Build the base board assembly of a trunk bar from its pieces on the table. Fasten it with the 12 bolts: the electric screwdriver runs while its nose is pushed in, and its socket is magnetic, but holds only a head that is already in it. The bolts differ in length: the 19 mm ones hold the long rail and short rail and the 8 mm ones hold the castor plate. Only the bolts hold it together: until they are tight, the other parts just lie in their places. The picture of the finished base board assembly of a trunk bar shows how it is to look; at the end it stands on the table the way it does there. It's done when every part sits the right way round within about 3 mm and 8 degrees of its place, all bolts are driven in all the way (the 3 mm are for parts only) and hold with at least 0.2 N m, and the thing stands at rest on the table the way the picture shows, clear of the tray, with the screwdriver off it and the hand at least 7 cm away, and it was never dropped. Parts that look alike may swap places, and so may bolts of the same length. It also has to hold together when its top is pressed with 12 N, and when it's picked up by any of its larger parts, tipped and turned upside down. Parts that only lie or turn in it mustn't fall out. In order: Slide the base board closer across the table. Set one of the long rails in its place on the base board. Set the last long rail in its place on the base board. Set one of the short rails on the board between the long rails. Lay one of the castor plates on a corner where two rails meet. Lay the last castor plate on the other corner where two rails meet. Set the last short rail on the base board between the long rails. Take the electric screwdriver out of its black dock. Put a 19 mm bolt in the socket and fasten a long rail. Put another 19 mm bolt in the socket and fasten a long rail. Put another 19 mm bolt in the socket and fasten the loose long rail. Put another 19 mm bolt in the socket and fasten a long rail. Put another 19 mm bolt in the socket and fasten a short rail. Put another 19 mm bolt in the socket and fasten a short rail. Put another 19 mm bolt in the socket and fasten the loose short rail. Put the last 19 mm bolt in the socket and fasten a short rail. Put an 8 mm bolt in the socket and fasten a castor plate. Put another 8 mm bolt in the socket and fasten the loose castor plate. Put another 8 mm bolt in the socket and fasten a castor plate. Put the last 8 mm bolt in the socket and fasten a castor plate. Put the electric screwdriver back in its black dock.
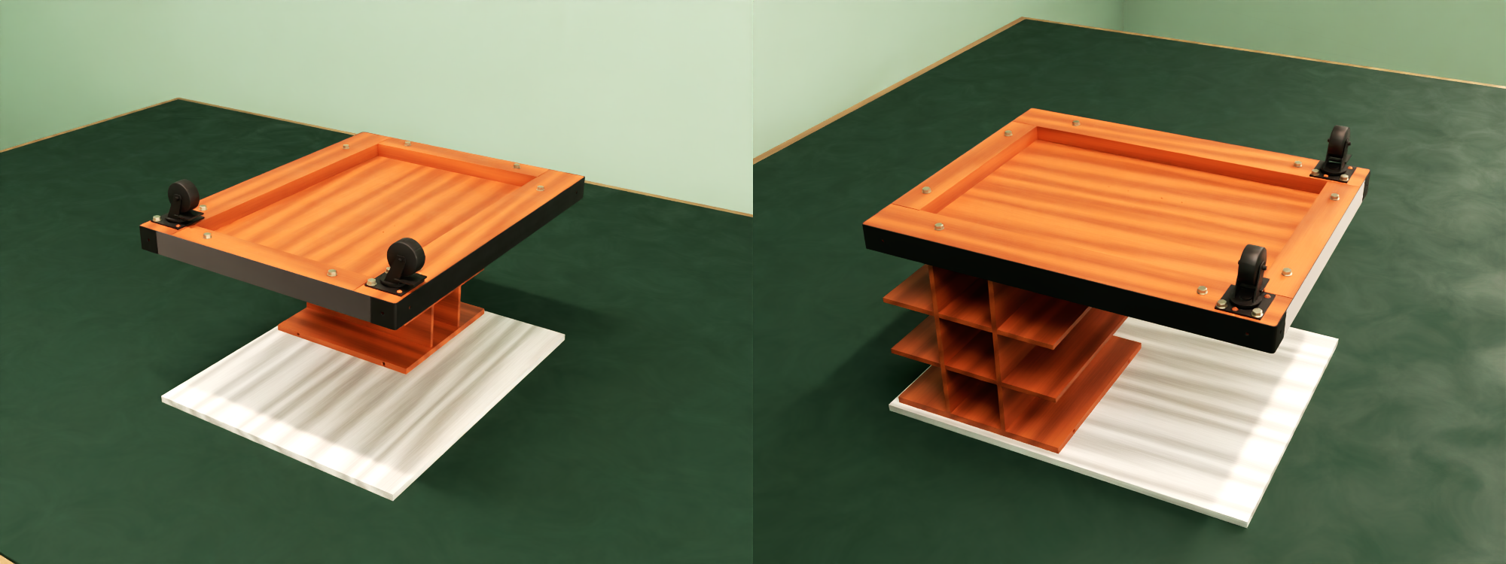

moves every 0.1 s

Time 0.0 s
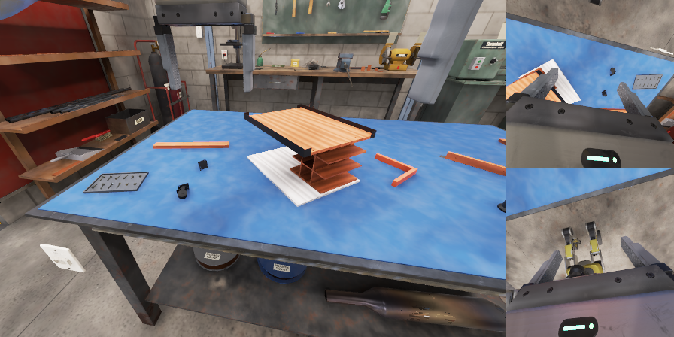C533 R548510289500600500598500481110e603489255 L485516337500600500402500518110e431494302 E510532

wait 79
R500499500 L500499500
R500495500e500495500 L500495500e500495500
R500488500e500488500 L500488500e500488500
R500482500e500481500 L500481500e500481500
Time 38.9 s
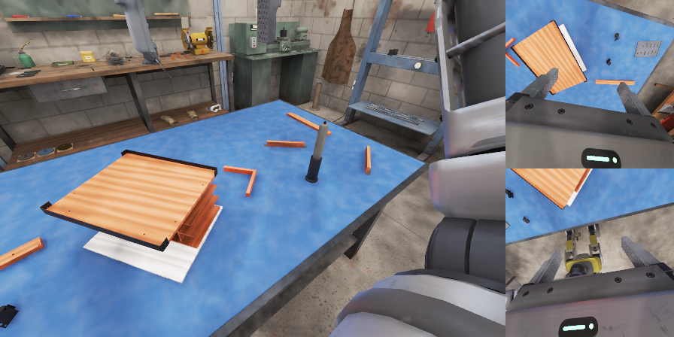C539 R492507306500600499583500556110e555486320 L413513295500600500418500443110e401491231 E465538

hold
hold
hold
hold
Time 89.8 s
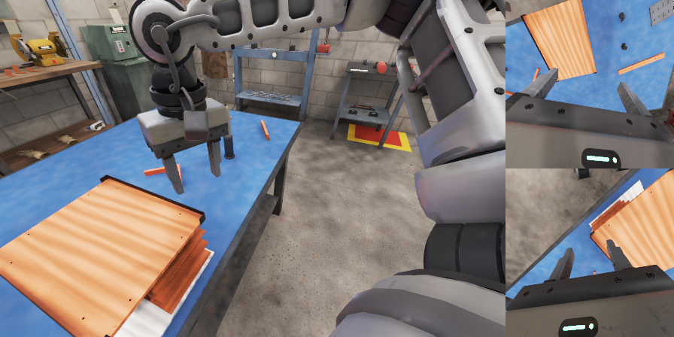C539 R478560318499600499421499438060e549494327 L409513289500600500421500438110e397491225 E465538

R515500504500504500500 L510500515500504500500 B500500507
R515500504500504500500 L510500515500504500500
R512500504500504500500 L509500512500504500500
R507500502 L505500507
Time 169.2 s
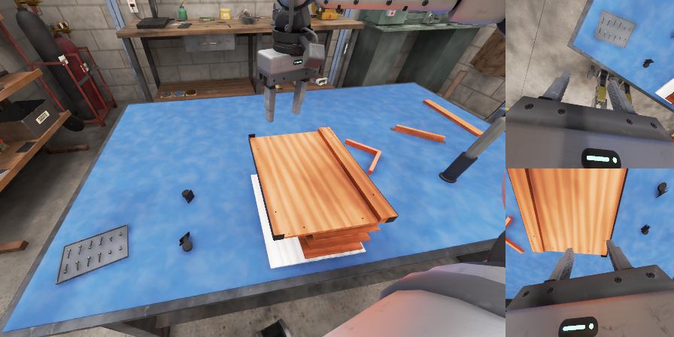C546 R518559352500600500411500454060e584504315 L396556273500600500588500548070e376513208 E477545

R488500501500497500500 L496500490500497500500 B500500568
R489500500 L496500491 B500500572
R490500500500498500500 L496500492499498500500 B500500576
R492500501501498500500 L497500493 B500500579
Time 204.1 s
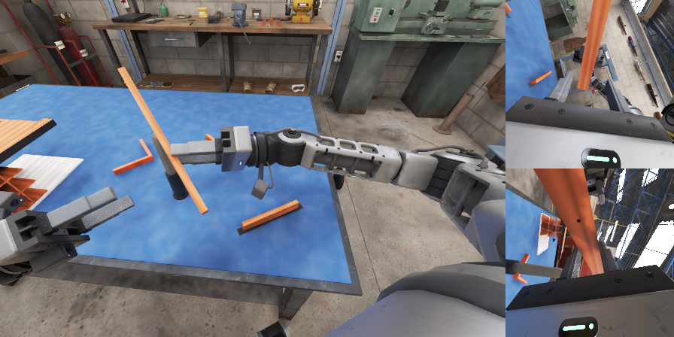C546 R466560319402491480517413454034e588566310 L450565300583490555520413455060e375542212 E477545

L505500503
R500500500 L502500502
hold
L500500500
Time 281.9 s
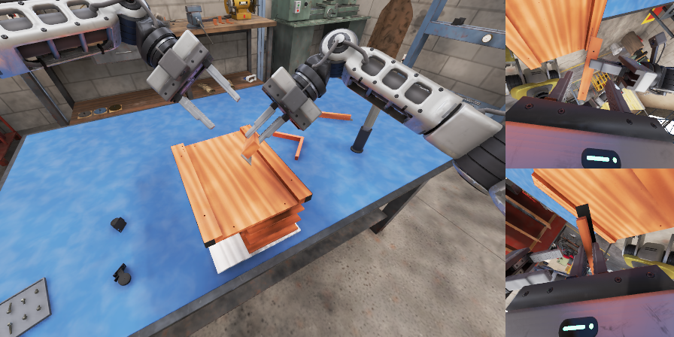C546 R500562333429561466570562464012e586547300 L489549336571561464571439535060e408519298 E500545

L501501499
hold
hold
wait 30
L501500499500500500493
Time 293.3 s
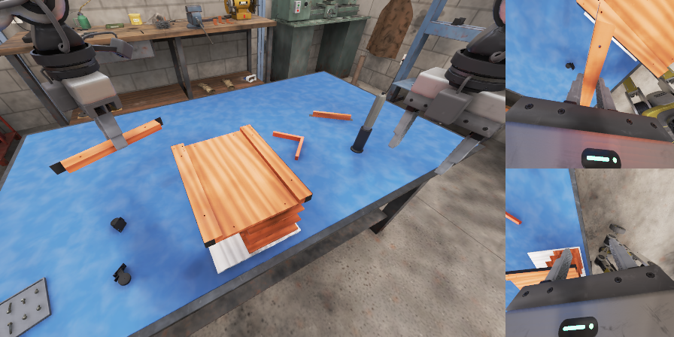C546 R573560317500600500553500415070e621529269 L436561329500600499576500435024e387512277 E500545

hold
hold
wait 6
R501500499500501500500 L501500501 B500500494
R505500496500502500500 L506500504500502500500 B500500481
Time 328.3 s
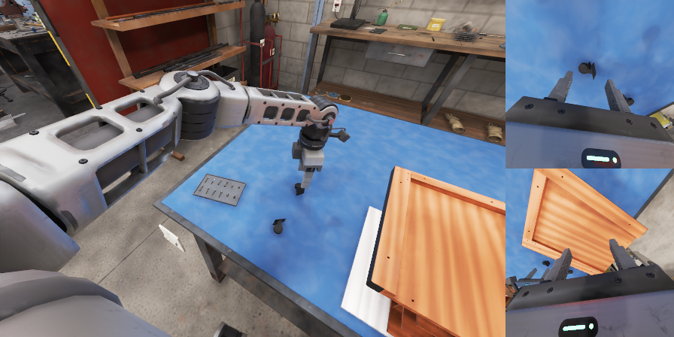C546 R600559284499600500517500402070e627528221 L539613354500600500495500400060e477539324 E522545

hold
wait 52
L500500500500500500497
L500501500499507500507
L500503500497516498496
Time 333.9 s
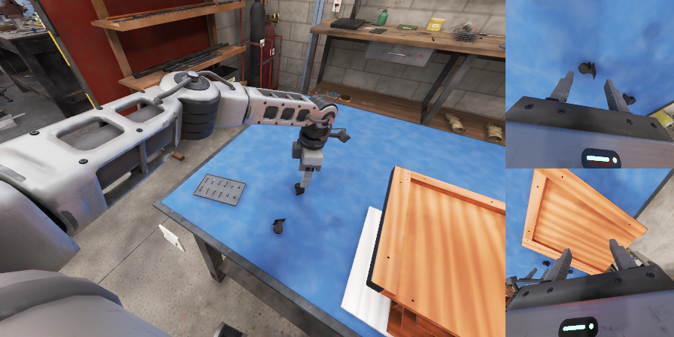C546 R600559284499600500517500402070e627528221 L540613354501600499488499401057e477539324 E522545

L500505499495523497500
L499506499495527496496
L500505498495528495500
L500506498495528494497
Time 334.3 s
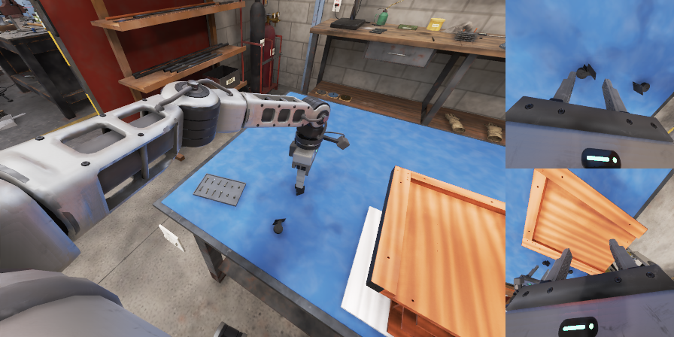C546 R600559284499600500517500402070e627528221 L539616353505599490451493413047e476542324 E522545

L500506498495529493500
L500505498496529493496
L499505499496528492500
L500506499497528491500
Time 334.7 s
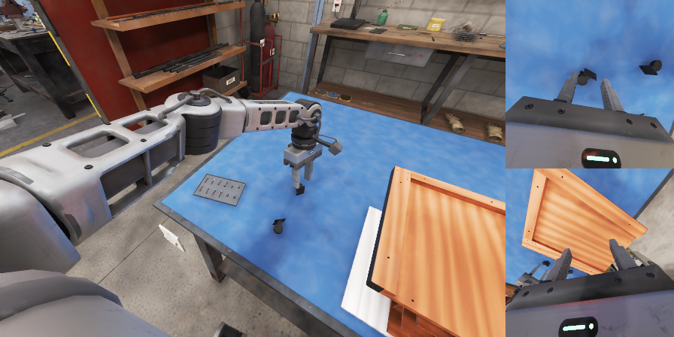C546 R600559284499600500517500402070e627528221 L539618353510598480419496441043e477546323 E522545

L500509498498523493500
L500512497498516495500
L500514496499509497500
L501515496
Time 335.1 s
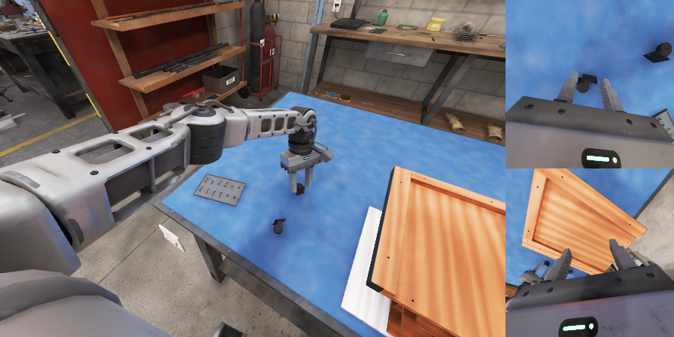C546 R600559284499600500517500402070e627528221 L539623351512596476409501460043e479550321 E522545

L501514497
L502512497
L501507498
L501503499
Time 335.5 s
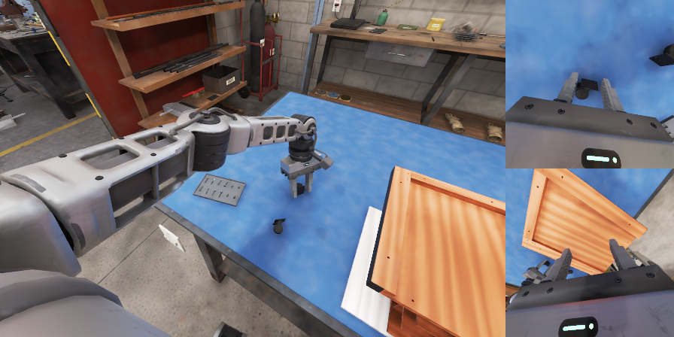C546 R600559284499600500517500402070e627528221 L540627350512596476409501459043e480552320 E522545

hold
hold
hold
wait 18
L500500500500500500460
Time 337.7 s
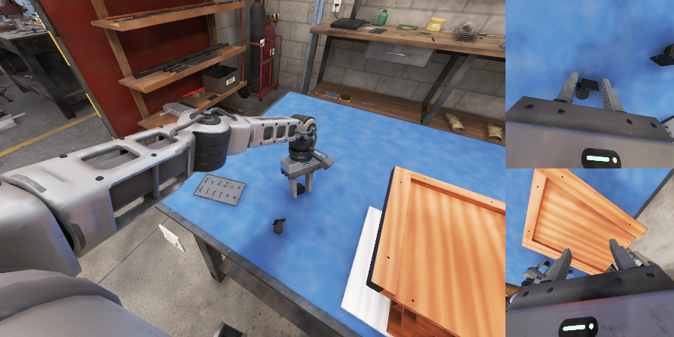C546 R600559284499600500517500402070e627528221 L540627350512596476409501459043e480552320 E522545

L500500500500500500460
L499501500500500500465
hold
hold
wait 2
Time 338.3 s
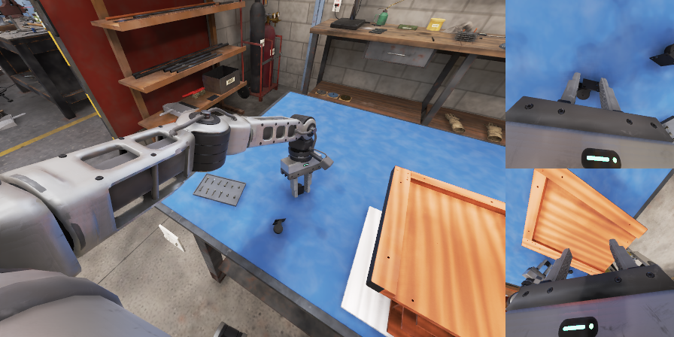C546 R600559284499600500517500402070e627528221 L540627350512596476409501459035e480552320 E522545

hold
hold
L500500500
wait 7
L500500500500500500514
L500499500500500500513
L500495501
L499484503
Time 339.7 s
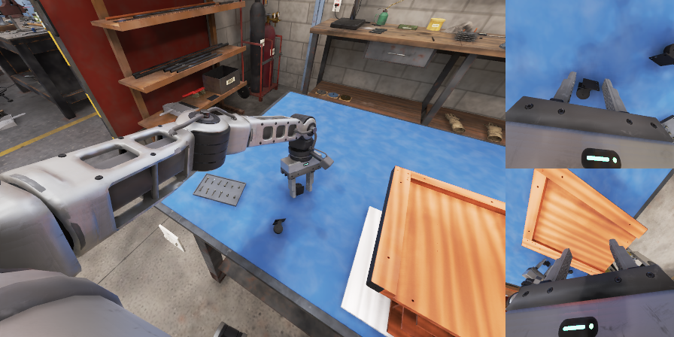C546 R600559284499600500517500402070e627528221 L540627350512596476409501459049e480552320 E522545

L498473505
L497468508
L497470508
L497478505
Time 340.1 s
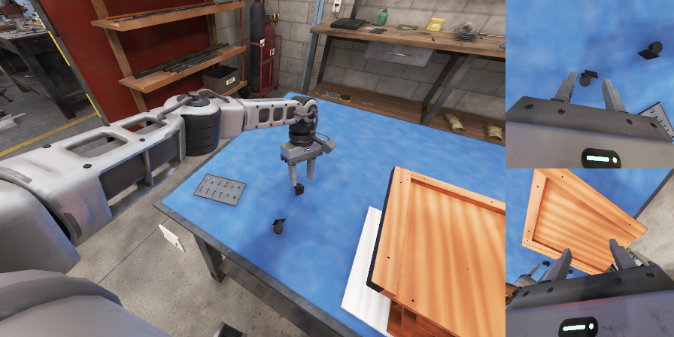C546 R600559284499600500517500402070e627528221 L539615353512596477409502459048e477546323 E522545

L498486502
L499494501
hold
L500500500
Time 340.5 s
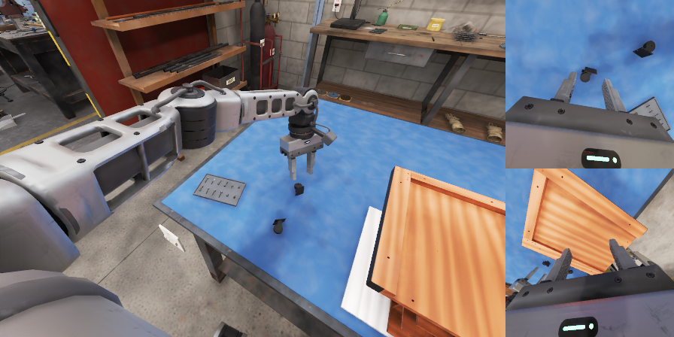C546 R600559284499600500517500402070e627528221 L538611354512596476409501459048e475544324 E522545

hold
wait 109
L500500500499500500497
L500505498500500500507
L501512495500501501497
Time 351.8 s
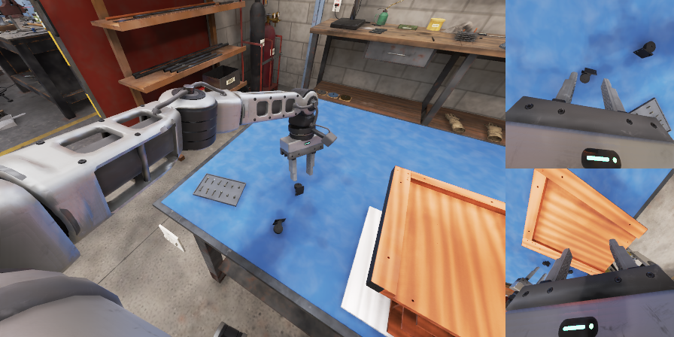C546 R600559284499600500517500402070e627528221 L538612354512596476409501459045e476544324 E522545

L502518494501502501500
L503520494501502501500
L501519494
L501516496
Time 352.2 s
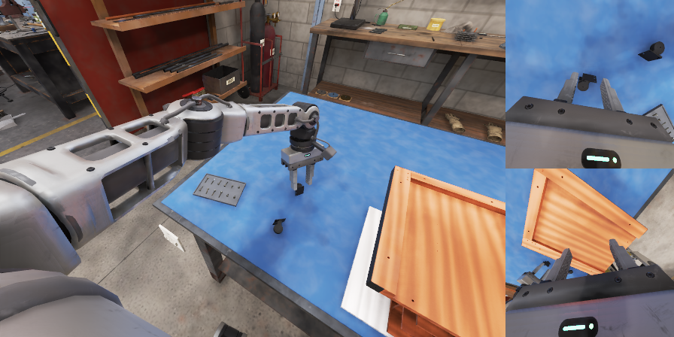C546 R600559284499600500517500402070e627528221 L539620351510597476408500461042e478548322 E522545

L501514497
L501514497
L501513497
L502511496
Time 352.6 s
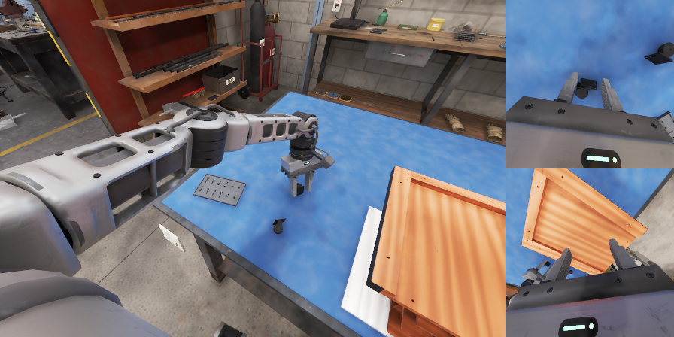C546 R600559284499600500517500402070e627528221 L539626349510597476408500461042e479551320 E522545

L502507497
hold
hold
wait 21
L499500501
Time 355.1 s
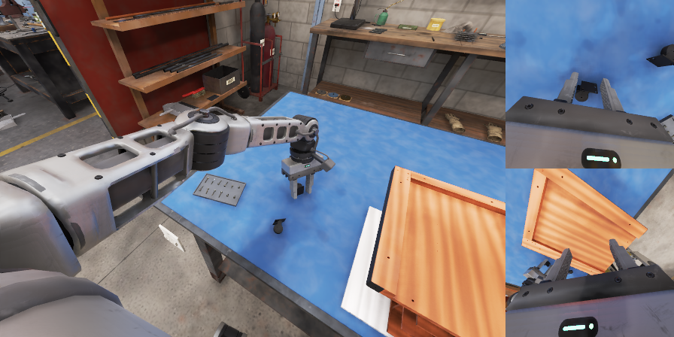C546 R600559284499600500517500402070e627528221 L540627349510597477408500461042e480552320 E522545

L499500502
L499500502
hold
hold
L500501500500500500460
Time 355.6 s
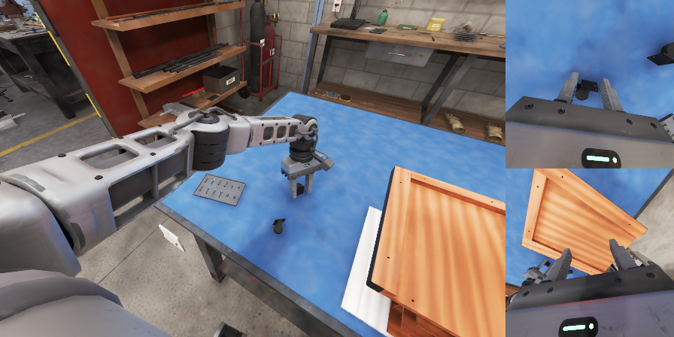C546 R600559284499600500517500402070e627528221 L540627349510597477408500461042e480552320 E522545

L500500500500500500460
L500500500500500500460
hold
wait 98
R499500501 L500495500
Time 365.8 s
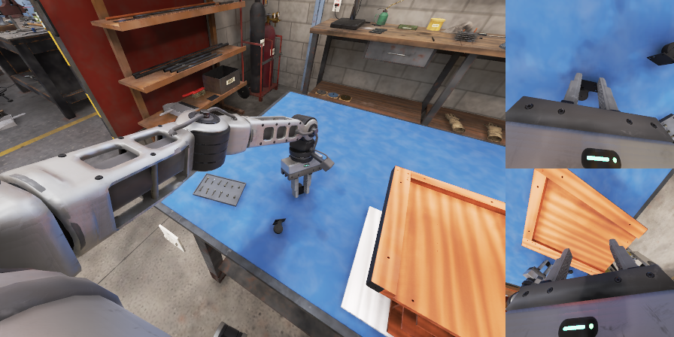C546 R600559284499600500517500402070e627528221 L540627349510597477408500461029e480552320 E522545

R498499502500501501500 L500487500
R495499503501502502500 L500476499499495501500
R493498504501502503500 L500466498498486501500
R491498504501502503500 L500464495497479501500e479477512
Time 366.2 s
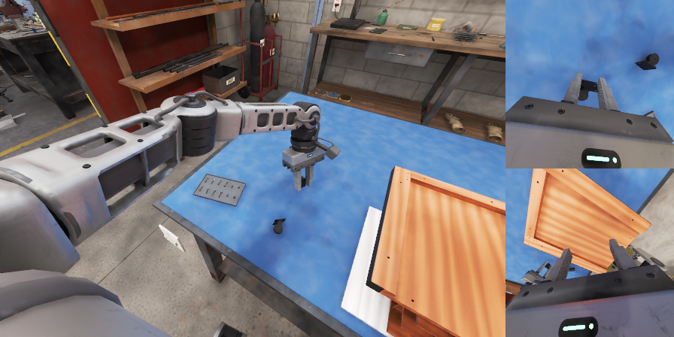C546 R597559285496600501515502401070e627528222 L540616349512596477414499449029e475547323 E522545

R489497505502503504500 L499468493496474502500
R488496507502504505503 L500475492494471503500
R487496509502505506500 L501482492494470502500
R485495511502505507495 L500486493493471502500
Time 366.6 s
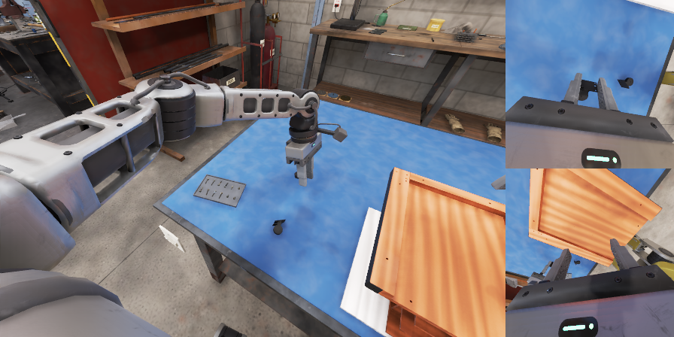C546 R593559288490599504509505401073e626528224 L540608346518595476438492422029e467541327 E522545

R483495510502505507500 L499487493493471503500
R484495510502505507500 L499486493492470503500
R484495511502505508500 L499486493492471503500
R484495511502505508500 L499486494492471503500
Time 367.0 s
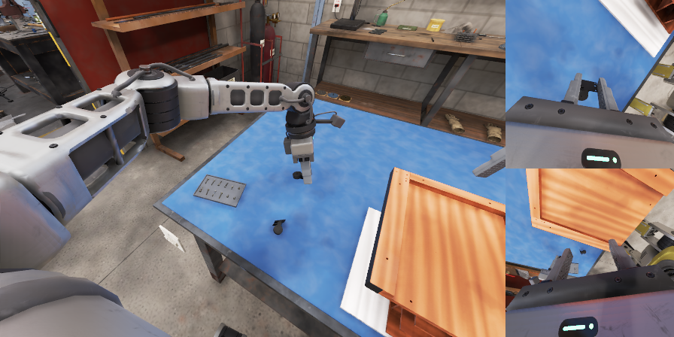C546 R585556293478597509500509400068e626529228 L539601343525593475481479404029e460539328 E522545

R483495511502505508500 L499486493491471503500
R484494511501506508503 L499486493490471503500
R485494510501506508500 L499486493490471502500e487489502
R485494509501505507494 L499487493489472503500
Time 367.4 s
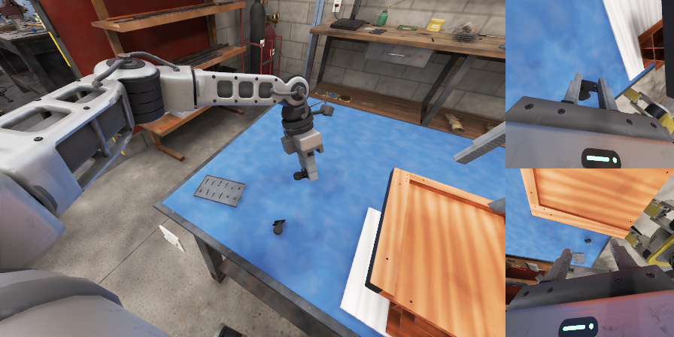C546 R578554298468594513491510401071e625529231 L539596340533591474524466409029e454535329 E522545

R484495509501505507500 L499487493489472503500
R483495510501505508500 L500487493489472503500
R483495511501505508500 L500487493488472503500
R483494511501505508500 L501486493487473503500
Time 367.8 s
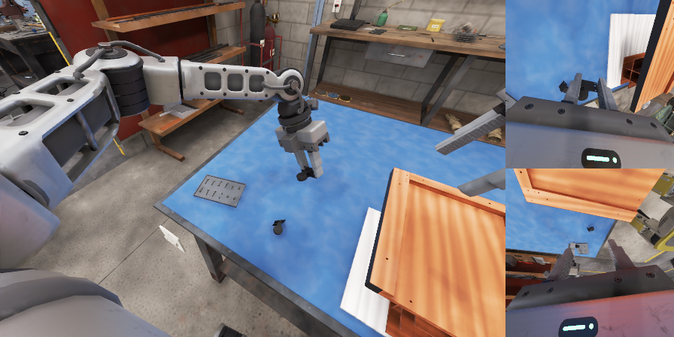C546 R571552302459590517482510402065e624530234 L539590337539588474559454433029e449532329 E522545

R483494510501505508500 L500485493487473503500
R483494510501505508500 L500485492486473504500
R483495510501504508503 L499486492486473504500
R484495510500504508497 L499487492485473503500
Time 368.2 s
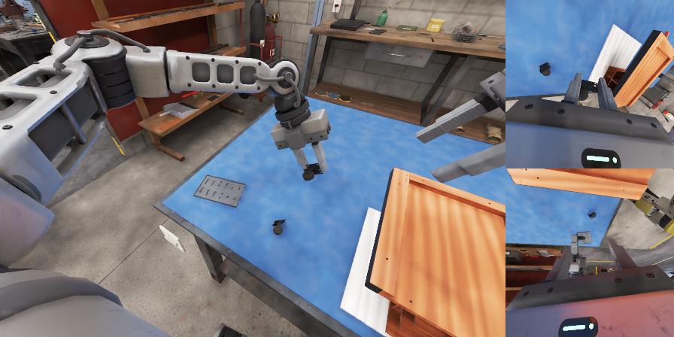C546 R564549307450584521475509404068e623531237 L539584333545585473581448472029e445528329 E522545

R485495510500505509500 L499487493485474503500
R484494511500505509495 L499487493485474503500
R484494510500504508500 L500486493484474504500e491487497
R484493510500504508500e497500507 L499486493483475504500
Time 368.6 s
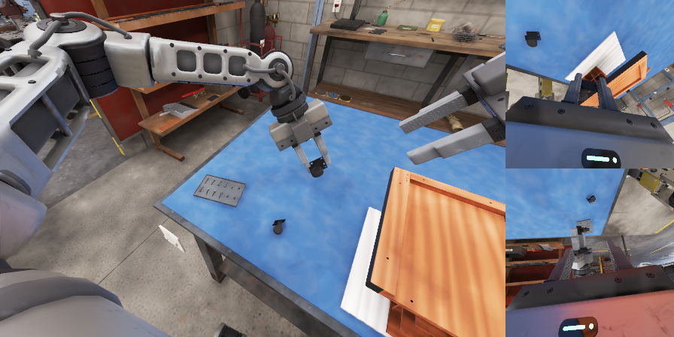C546 R557546311442578524467505406061e622532240 L538577330552581473586451516029e441523328 E522545

R485494509500504508500 L499485493483475503500e491489497
R486496508500503506500e498499505 L499485493483475503500
R487500507499502505500 L499487493482476504500
R489500506500502504503 L499484494482476503500
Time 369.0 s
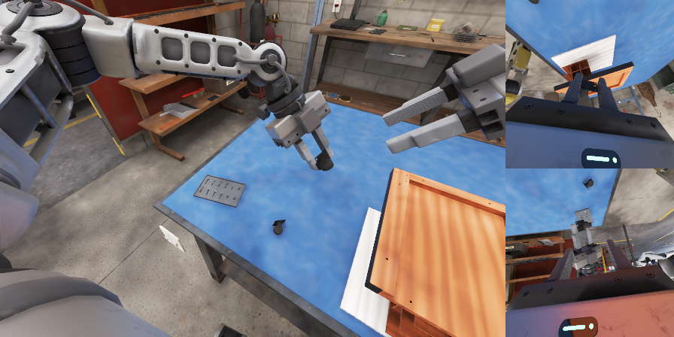C546 R552545315436572526463501407061e621533243 L538572327557577473574465557029e437519327 E522545

R490505504500502503500 L498487493482476503500
R491504504500501502496 L498486493481477503500
R493504504 L498485493481477504500
R494505503 L499487494482479504500
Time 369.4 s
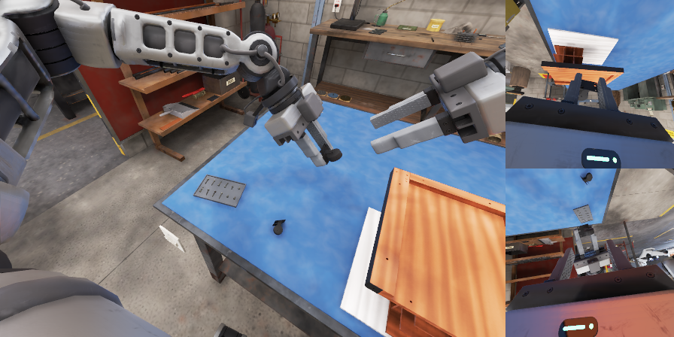C546 R548547316435571527462500408060e620534245 L537566324563573473550488586029e433514325 E522545

R495505502 L500489494485483503500
R497504502 L500493496489489501500
R498503502 L500497498495495500500
R498502501
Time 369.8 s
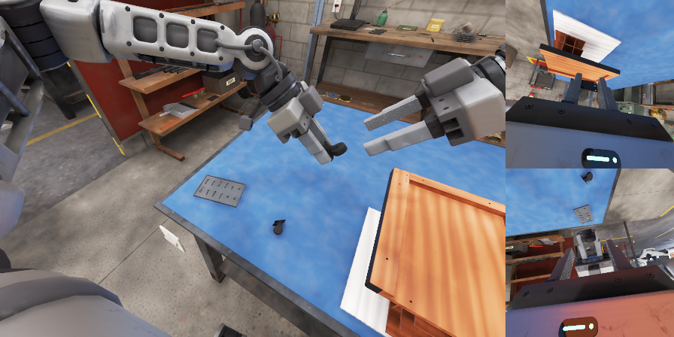C546 R547549317435571527462500408060e620535246 L537563323565571473538500592029e431512324 E522545

hold
L500500500500500500500
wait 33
R499501500500500500484
R496505501
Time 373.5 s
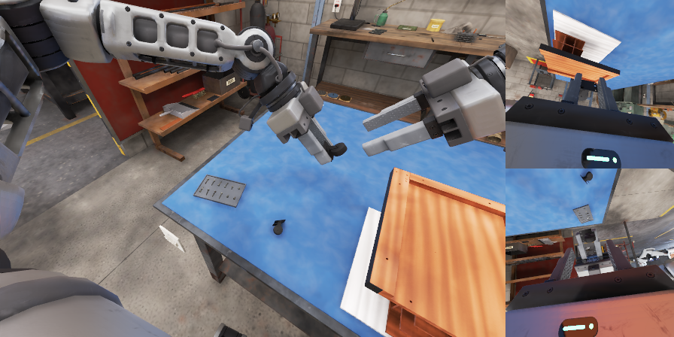C546 R546549317435571527462500408046e620535246 L537564323565571473538500592029e431512324 E522545

R491510503500500500491
R489513504
R490512504
R491510503
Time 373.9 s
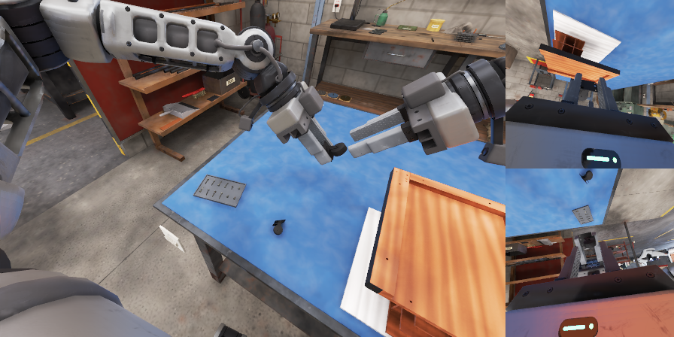C546 R542554319435571527462500408037e618537248 L537564323565571473538500592029e431512324 E522545

R491509503
R492508502
R493507502
R496504501
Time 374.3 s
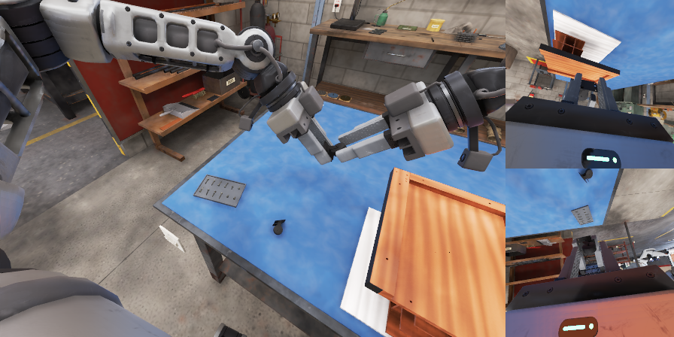C546 R539557319435571527462500408037e617538250 L537564323565571473538500592029e431512324 E522545

hold
hold
R500500500499500500463
hold
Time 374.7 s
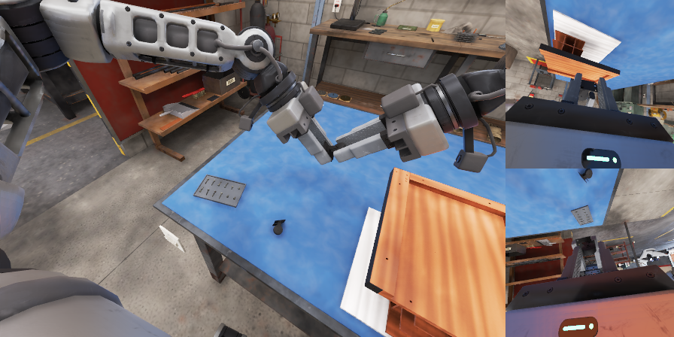C546 R539557320435571527462500408024e617538250 L537564323565571473538500592029e431512324 E522545

hold
R500500500500500500500
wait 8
L500500500500500500514
hold
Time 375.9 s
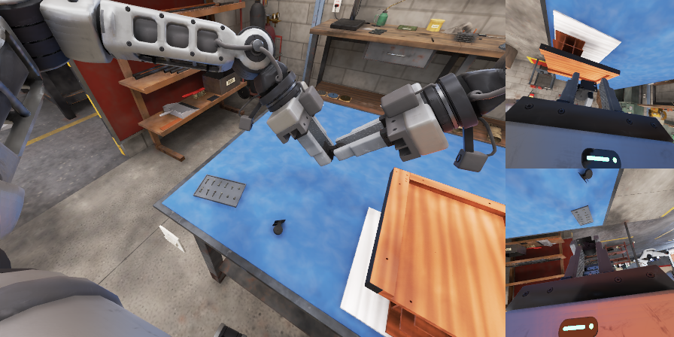C546 R539557320435571526462499408023e617538250 L537564323565571473538501592043e431512324 E522545

hold
L500500500
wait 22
L500499500
L495494502
L488487504501500500504
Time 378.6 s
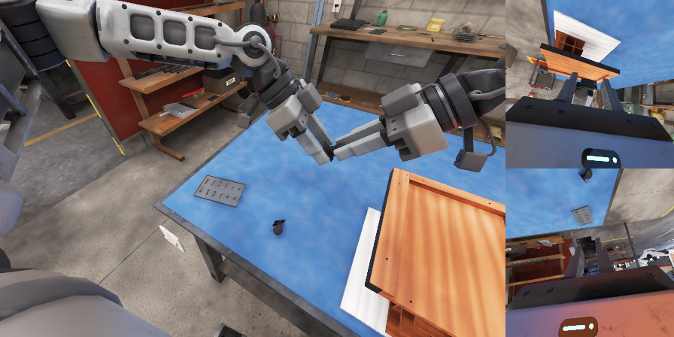C546 R539558320435571526462499408023e617538250 L536563323565571473538501592043e430512324 E522545

L478480508502501501500
L468476512504502503505
L458481513508506506500
L451488511512510508505
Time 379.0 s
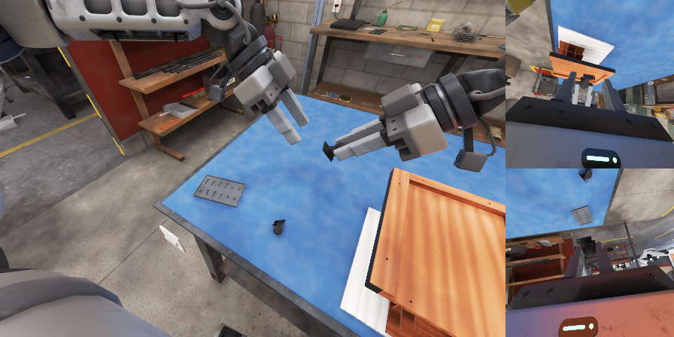C546 R539558320435571526462499408023e617538250 L523554328561575475542496591048e421509320 E522545

R506501501495505499500 L447497511515513512500
R513503503489511497500 L445504511517516515506
R520505506485515496500 L445509511517519516500
R523507507482518496500 L444512511516520517505
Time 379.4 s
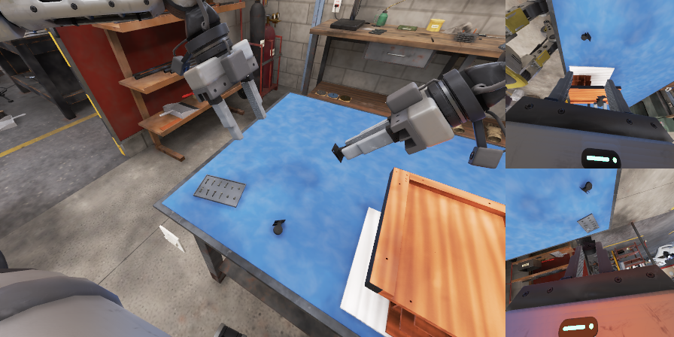C546 R545559321442578524447486416023e617536251 L498555333538591484566485574065e411508314 E522545

R525507508481520495500 L444512511515521518500
R525507507482521494500 L446510510514521519504
R524507507484522494500 L451508508512520518500e489499490
R524507507484523494500e497487504 L455507506509518516500
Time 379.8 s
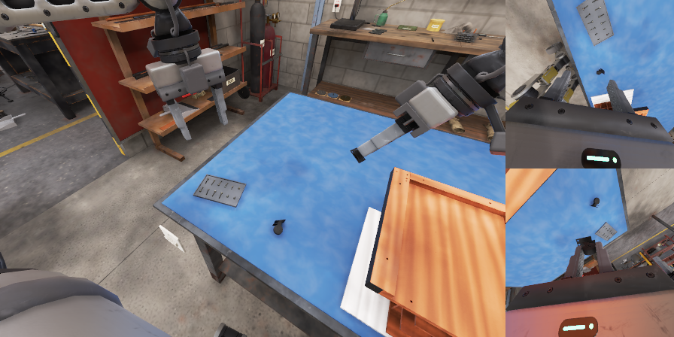C546 R555562324455587519423472443023e616531253 L476558337511599495587492549068e405509310 E522545

R525507507485523494500 L466505504506513513500
R525507507486523493500 L477504503504508509500
R525507507487523493500 L488504502502505505500
R525505507488524493500 L496501501501502502505
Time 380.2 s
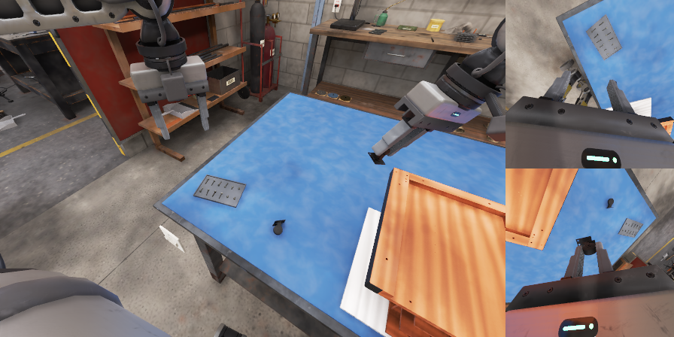C546 R566565327469594513406472479023e614527256 L467561338500600500592500539068e402510307 E522545

R524505508489524492500
R524505508489524492500 L501500500500500500497
R524505507490525491500
R525505506492525491500
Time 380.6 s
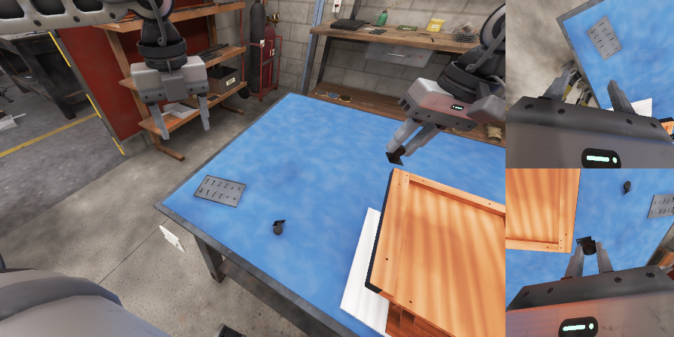C546 R576568330484598506403483519023e610523259 L467561338500600500592500539070e402510307 E522545

R525505506493525491500
R526505507494525491500
R521504506495521491500
R516503505497516493500
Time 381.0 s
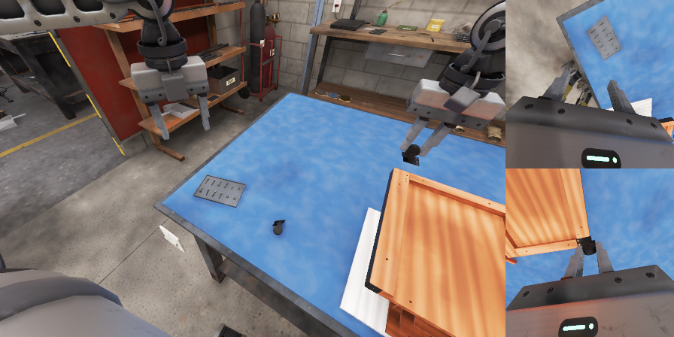C546 R586569333498600501414497550023e607521263 L468561338500600500592500539070e402510307 E522545

R509502503498509496500
hold
hold
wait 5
E493500
